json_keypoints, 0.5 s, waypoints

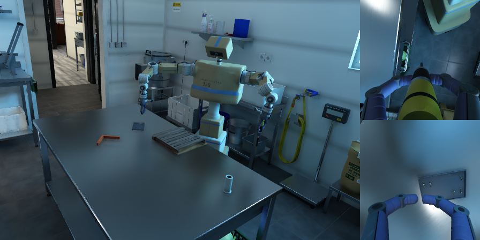R 355 -520 90, 0 1 -100, 97 23 0, 6, tips 0 -12 130, 0 11 131. L 491 438 210, -2 -15 -99, -95 31 -2, 23, tips 0 22 130, 0 -18 130. Base. Camera 2215 508 894, -87 -32 -37, -37 92 7
{"right": {"points": [355.1, -520.7, 210.2, 341.9, -522.8, 90.2, 367.2, -516.8, 90.2], "thumb": [0.0, -11.5, 129.7], "index": [0.0, 11.1, 130.7]}, "left": {"points": [493.5, 456.3, 328.7, 469.9, 445.1, 209.6, 511.3, 431.8, 210.5], "thumb": [0.0, 21.7, 130.2], "index": [0.0, -18.3, 129.6]}, "base": [0.0, 0.0, 0.000]}

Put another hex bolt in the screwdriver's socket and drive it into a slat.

{"right": {"points": [380.7, -520.3, 181.1, 363.7, -527.0, 61.8, 387.7, -516.3, 60.7], "thumb": [0.0, -11.4, 129.8], "index": [0.0, 11.3, 130.5]}, "left": {"points": [485.7, 417.6, 328.3, 470.6, 401.6, 209.4, 495.4, 388.0, 211.5], "thumb": [0.0, 1.8, 117.3], "index": [0.0, 9.8, 109.5]}}
